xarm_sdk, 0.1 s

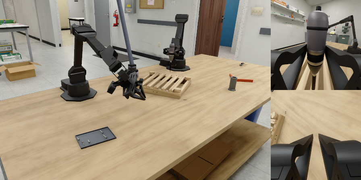R 546 -375 120, 23 57 -79, 64 -70 -32, 12. L 250 150 212, 52 -85 11, -85 -52 0, 35. Camera 1199 -961 512, -71 59 -37, 64 77 0
right.set_servo_cartesian([546.1, -374.7, 120.5, -158.0, -31.5, 30.4])
right.set_gripper_position(152)
left.set_servo_cartesian([249.7, 150.4, 212.1, 0.9, -83.6, 120.4])
left.set_gripper_position(450)

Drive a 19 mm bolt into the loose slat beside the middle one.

right.set_servo_cartesian([548.4, -420.8, 106.8, -160.2, -25.4, 26.0])
left.set_servo_cartesian([248.7, 150.7, 204.6, 0.9, -83.6, 120.4])
left.set_gripper_position(321)
